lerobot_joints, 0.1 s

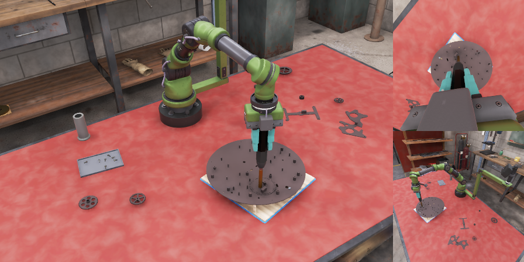R joints 7 41 12 57 -39 100 -1, 534 -14 207, 1 -1 -100, -45 -89 0, 28. Camera 1238 -579 917, -72 37 -59, 50 87 -6
{"j1.pos": 7.5, "j2.pos": 40.7, "j3.pos": 12.1, "j4.pos": 56.6, "j5.pos": -39.1, "j6.pos": 100.0, "j7.pos": -1.1, "grip.pos": 30}

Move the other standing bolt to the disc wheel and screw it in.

{"j1.pos": 7.7, "j2.pos": 40.7, "j3.pos": 12.4, "j4.pos": 57.5, "j5.pos": -38.4, "j6.pos": 98.5, "j7.pos": -0.4, "grip.pos": 0}
